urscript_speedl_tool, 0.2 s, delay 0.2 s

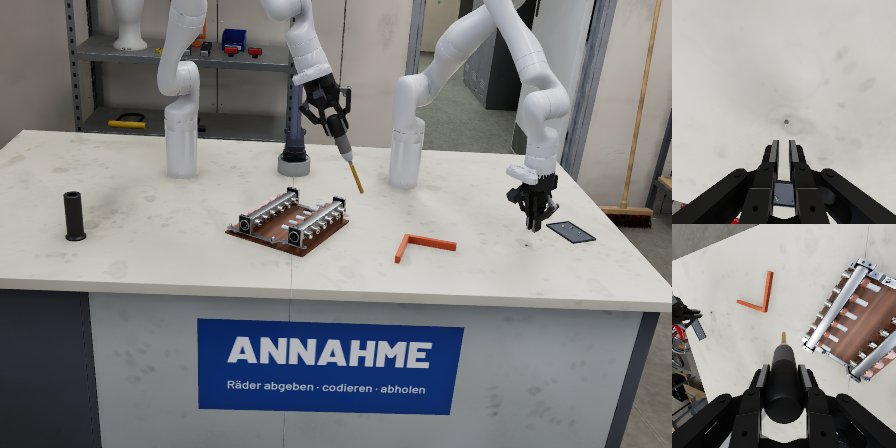R 35 525 1692, 41 91 2, -91 41 2, 31. L 551 735 1665, 11 99 7, -55 0 83, 11. Camera 1566, 3 42 91, 100 -7 0

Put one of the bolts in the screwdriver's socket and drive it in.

speedl(in_tool([0.000, 0.000, 0.000, 0.00, 0.00, 0.00]), a=5) # right
rq_move(253) # right
speedl(in_tool([0.001, 0.003, 0.054, 0.00, 0.02, 0.08]), a=5) # left
rq_move(222) # left
